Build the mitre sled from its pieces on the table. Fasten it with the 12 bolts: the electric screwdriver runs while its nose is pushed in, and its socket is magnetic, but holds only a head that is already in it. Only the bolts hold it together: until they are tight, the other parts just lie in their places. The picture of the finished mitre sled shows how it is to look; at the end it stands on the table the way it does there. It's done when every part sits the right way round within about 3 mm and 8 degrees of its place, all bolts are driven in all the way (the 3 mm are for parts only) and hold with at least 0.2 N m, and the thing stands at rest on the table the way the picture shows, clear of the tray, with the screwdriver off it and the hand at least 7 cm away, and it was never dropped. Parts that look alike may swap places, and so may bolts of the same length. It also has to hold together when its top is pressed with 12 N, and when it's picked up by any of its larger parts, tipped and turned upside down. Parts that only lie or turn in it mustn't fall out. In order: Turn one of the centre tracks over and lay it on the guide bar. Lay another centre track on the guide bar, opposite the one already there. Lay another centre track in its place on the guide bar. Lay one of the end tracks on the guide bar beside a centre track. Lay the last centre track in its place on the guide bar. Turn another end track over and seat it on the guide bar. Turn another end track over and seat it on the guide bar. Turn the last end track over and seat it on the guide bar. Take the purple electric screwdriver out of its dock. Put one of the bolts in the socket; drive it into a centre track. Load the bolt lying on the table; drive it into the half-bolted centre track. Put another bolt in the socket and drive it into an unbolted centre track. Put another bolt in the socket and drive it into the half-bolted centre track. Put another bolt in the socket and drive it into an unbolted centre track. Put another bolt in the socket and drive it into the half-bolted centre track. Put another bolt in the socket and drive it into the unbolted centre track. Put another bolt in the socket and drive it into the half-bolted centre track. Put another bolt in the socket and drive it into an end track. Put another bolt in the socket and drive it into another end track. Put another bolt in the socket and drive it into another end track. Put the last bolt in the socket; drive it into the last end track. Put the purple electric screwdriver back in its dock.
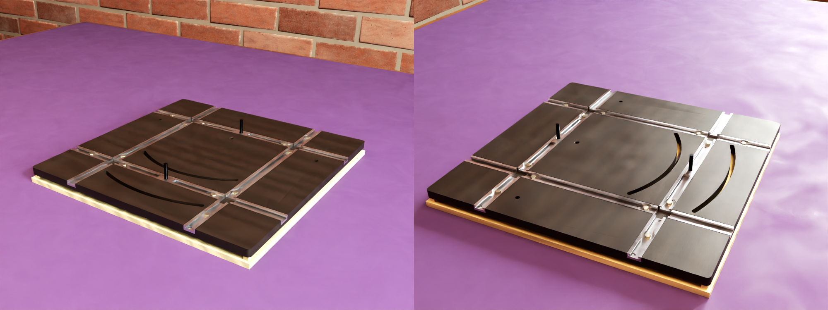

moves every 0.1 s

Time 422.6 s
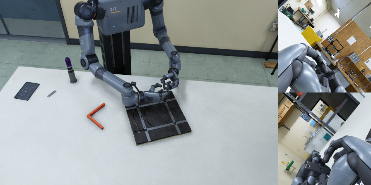C545 R539734490567499574574500433012t518526608i526566609m506544574r487540565e427723534 L538730490421497439439506579000t517466608i525442609m506456569r487459562e540727626

R497500496
R494500493r500500501
R491500490
R489500489
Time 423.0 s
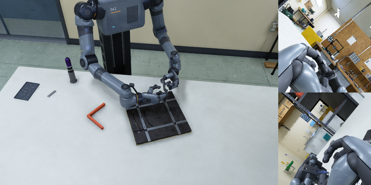C545 R536734486567499574574500433012t518526608i526566609m506544575r487540567e426722533 L538730490421497439439506579000t517466608i525442609m506456569r487459562e540727626

R491500491
R494500494
R498499497
hold
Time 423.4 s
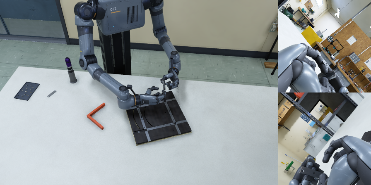C545 R534734484567499574574500433013t518526608i526566609m506544575r487540567e425722531 L538730490421497439439506579000t517466608i525442609m506456569r487459562e540727626

R500500500
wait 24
Li500503498
hold
hold
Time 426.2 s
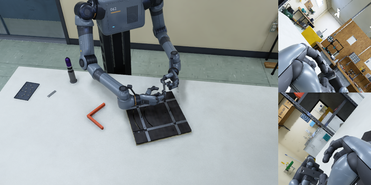C545 R534734484567499574574500433013t518526608i526566609m506544575r487540567e426722531 L538730490421497439439506579000t517466608i525442609m506456569r487459562e540727626

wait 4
Li500502499
hold
Lt501497499
R498500499 L502500502
R496501496 L504501503
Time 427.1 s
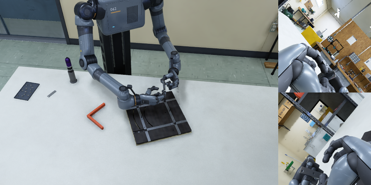C545 R534734484567499574574500433013t518526608i526566609m506544575r487540567e425722531 L538730490421497439439506579000t517466608i525442609m506456569r487459562e540727626

R494502494499500501500 L506502505500501500500
R492500492497500502500 L507503506501503499500
R490496489494500505500e488494490 L508504506502506498500
R488491487490500509500 L508506505503509497500
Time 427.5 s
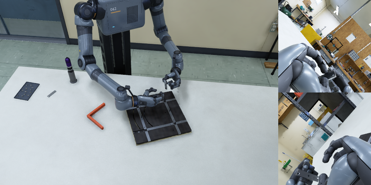C545 R530734480567505574574499433013t518526608i526566609m506544575r487540567e423720529 L541732493418499442442506582000t517466608i525442609m506456569r487459562e543726627

R488488487486500513500 L505508504503513495500
R488485488483500516500 L502509502504516492500
R488483489480500518500 L500509500504518491500
R488482490478501519500 L498510499504520490500
